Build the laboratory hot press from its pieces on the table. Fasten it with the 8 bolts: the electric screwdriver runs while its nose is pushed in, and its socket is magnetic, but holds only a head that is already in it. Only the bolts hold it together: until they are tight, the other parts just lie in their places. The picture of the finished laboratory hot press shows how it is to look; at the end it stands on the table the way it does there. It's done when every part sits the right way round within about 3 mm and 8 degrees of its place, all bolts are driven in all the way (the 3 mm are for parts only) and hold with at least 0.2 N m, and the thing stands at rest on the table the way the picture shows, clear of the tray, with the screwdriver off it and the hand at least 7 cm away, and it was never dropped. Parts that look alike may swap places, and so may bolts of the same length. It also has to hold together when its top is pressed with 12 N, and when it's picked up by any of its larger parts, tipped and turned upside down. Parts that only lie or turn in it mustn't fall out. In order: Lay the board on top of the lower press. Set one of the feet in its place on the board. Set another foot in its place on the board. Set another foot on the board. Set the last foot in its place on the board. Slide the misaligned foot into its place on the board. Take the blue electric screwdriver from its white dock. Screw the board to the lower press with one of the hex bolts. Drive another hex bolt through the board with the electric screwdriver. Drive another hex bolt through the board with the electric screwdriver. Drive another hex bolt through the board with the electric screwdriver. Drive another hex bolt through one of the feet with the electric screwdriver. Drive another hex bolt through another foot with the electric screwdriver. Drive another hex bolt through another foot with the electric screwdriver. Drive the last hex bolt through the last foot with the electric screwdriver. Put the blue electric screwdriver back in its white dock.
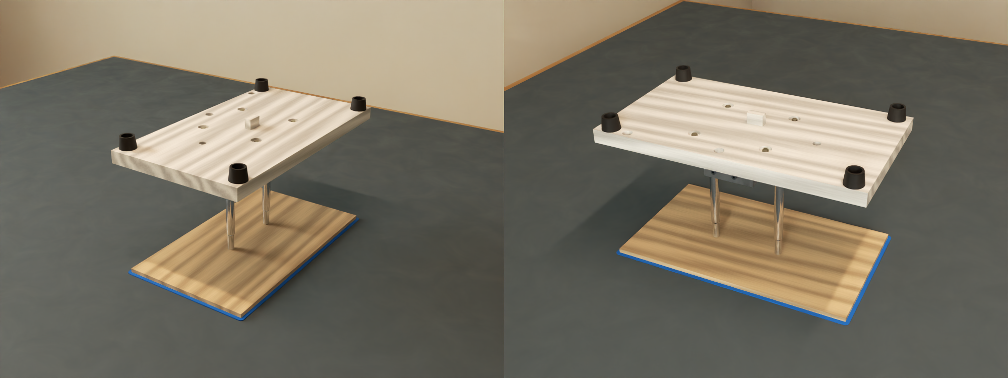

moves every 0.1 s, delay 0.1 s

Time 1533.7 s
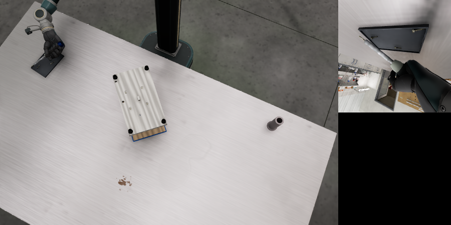C572 R361800417516462409539587470000t535564602i520538567m505537567r491533562l478532559e389775535

Rm500508494
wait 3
Ri500507491
hold
R502499501501500500500r499508493
hold
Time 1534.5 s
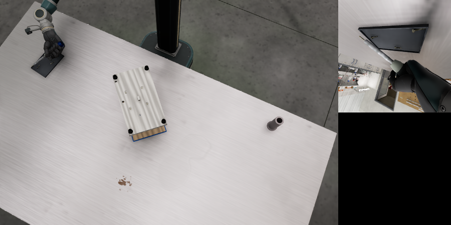C572 R361800417516462409539587470000t535564602i520538567m506537567r491533562l478532559e389775535

hold
R501499500
hold
Rm500507493
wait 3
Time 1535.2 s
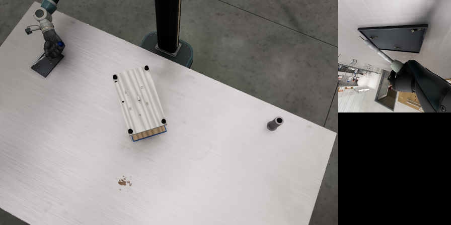C572 R361800417516462409539587471000t535564602i520538567m506537567r491533562l478532559e389775535

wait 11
Ri501506490
Rm499508493
hold
hold
hold
hold
hold
hold
hold
Rm500508494
